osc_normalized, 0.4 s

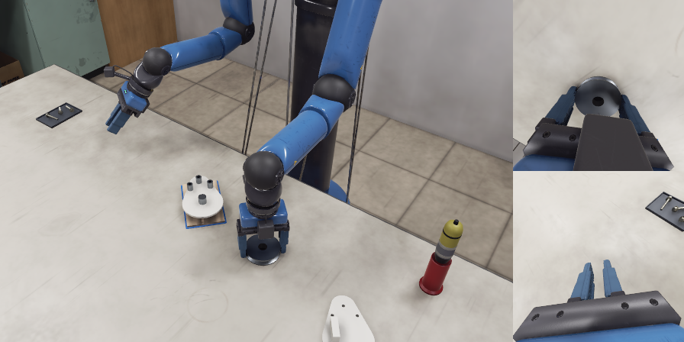R 470 -309 66, 56 -35 -75, -52 -85 0, 21. L 537 259 15, 0 0 -100, 71 -70 -1, 78. Base. Camera 1096 659 818, -61 -46 -65, -60 80 0

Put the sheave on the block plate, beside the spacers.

[0.000, 0.000, 0.000, 0.000, 0.000, 0.000, 0.56, 0.002, -0.002, 0.069, 0.000, 0.000, 0.000, -0.45, 0.000, 0.000, 0.000]
